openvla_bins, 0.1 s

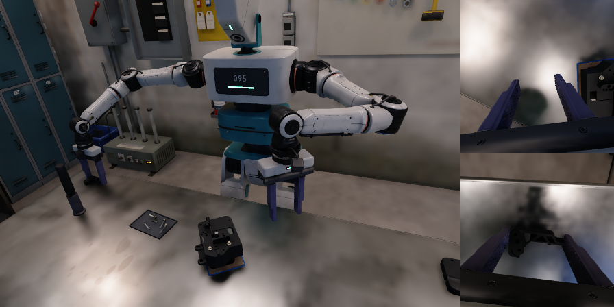R -600 116 1306, 6 88 46, 87 19 -46, 90. L 147 155 776, 9 87 48, -96 21 -20, 60. Base. Camera 703, -9 -87 -48

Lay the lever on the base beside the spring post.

133 122 120 127 123 125 163 128 128 128 128 128 128 119 128 128 128
